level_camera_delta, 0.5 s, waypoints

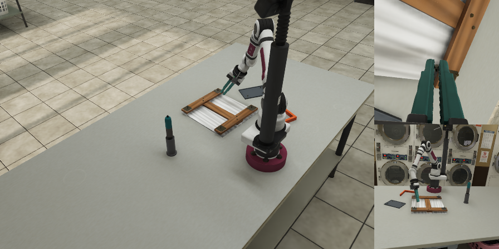R 152 909 1406, -47 86 20, -75 -51 42, 6. Camera 975, -3 62 78, 100 5 0

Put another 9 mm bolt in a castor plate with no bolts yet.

R418499463456553536494
